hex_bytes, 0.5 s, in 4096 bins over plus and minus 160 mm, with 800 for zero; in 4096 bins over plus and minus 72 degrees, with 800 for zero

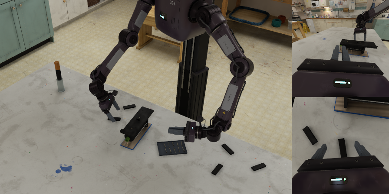R -161 1294 1521, 47 88 -5, -19 5 -98, 93. L 138 1164 1250, -97 10 20, 21 10 97, 10. Base. Camera 1332, 1 61 79, 100 -1 0

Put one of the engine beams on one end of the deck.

8448508747FE82E7802F38018037FC800800800E8C800800800
